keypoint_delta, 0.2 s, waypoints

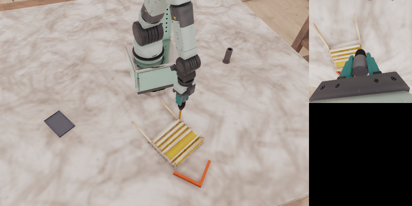R 129 813 667, -1 100 1, 73 0 68, 36. Camera 1010, 0 78 62, 100 0 0

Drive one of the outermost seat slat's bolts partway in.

R500498501527501522474501473
